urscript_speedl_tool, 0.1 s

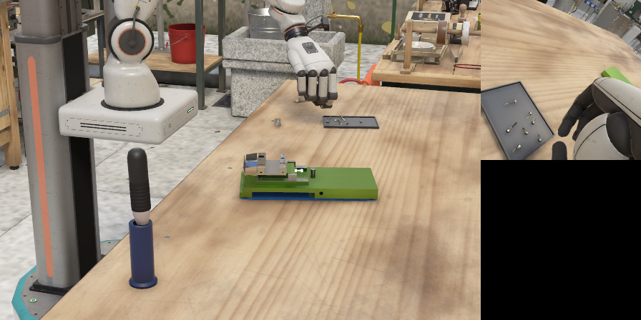R 213 607 2086, 4 100 2, 43 0 -90, 0, tips 25 50 154, 26 83 157, 9 61 105, -14 57 93, -30 55 84. Base. Camera 1415, 0 34 94, 100 0 0

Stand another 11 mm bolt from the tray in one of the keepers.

speedl(in_tool([-0.003, 0.012, 0.004, -0.05, -0.09, 1.05]), a=5)
rq_move(255)
set_thumb([0.000, 0.000, 0.000])
set_index([0.000, 0.000, 0.000])
set_middle([0.000, 0.000, 0.000])
set_ring([0.000, 0.000, 0.000])
set_little([0.000, 0.000, 0.000])
set_base([0.000, 0.000, 0.00])
